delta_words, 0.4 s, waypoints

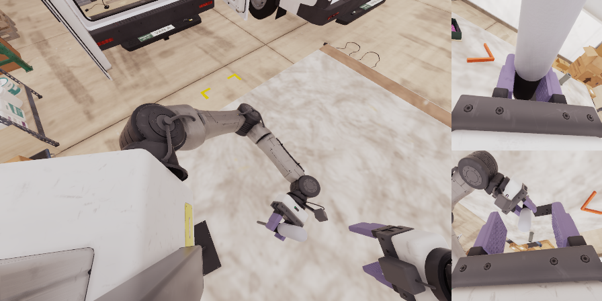R 286 354 -49, -10 98 18, 19 20 -96, 64. L 152 517 -27, -67 -2 -74, -71 -29 65, 29. Base. Camera 1582, 0 91 42, 100 0 0

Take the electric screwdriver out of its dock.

R right 0 tipaway 0 L right 85 up 9 near 1 tipaway 2 ccw 8 tipleft 1 close 29 B500500500
